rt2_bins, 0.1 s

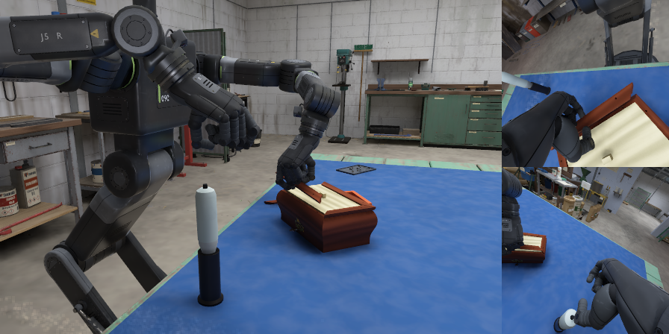R 385 -336 277, -4 26 -97, 99 17 0, 20, tips 17 23 106, 17 71 108, 7 44 74, -10 40 67, -22 39 60. L 434 -7 124, 21 15 -96, 71 66 26, 7, tips 17 -32 106, 18 -64 107, 6 -44 64, -10 -42 57, -22 -42 51. Base. Camera 649 -895 401, -35 91 -24, 93 36 -1

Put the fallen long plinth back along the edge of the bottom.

0 128 128 128 128 128 128 201 128 128 128 128 128 128 128 128 128 128 128 128 128 128 128 128 128 127 129 127 128 255 128 128 128 128 128 128 128 128 128 128 128 128 128 128 128 128 128 128
